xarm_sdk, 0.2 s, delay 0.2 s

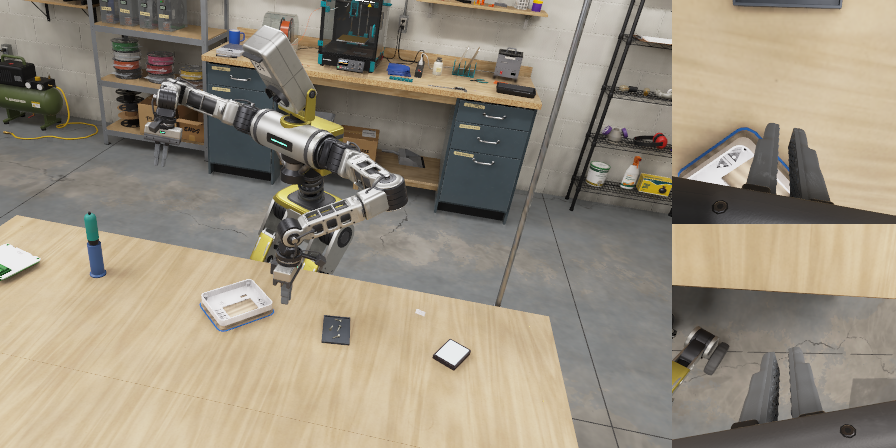R 379 -278 264, 20 0 -98, 71 -69 15, 11. L 425 365 98, 1 0 -100, 89 45 1, 11. Base. Camera 1320 1203 1036, -69 -53 -49, -65 75 9
right.set_servo_cartesian([379.2, -278.2, 264.3, 171.5, -8.0, 46.9])
right.set_gripper_position(82)
left.set_servo_cartesian([425.4, 365.1, 97.6, 179.6, 0.4, 116.6])
left.set_gripper_position(82)
base.move(0.0, 0.0, 0.0)

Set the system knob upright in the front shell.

right.set_servo_cartesian([379.1, -278.1, 264.3, 171.5, -8.0, 46.9])
left.set_servo_cartesian([363.5, 441.3, 99.6, 179.4, 0.2, 136.6])
left.set_gripper_position(128)
base.move(0.0, 0.1, 0.0)
